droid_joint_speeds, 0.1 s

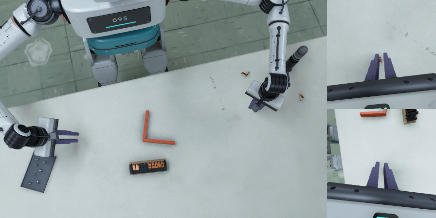R joints 59 65 -58 100 103 -86 144, 427 -265 106, -7 44 -89, 92 -33 -24, 14. L joints 82 72 -88 91 87 -84 -27, 457 453 69, 1 0 -100, -72 -70 -1, 14. Torso joints 310. Base. Camera 727 7 1278, -27 7 -96, 22 97 1

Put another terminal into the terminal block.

[0.00, 0.00, 0.00, 0.00, 0.00, 0.00, 0.00, 0.89, -0.02, 0.05, 0.02, -0.12, 0.06, -0.02, 0.04, 0.89, 0.000, 0.000, 0.000, 0.00]
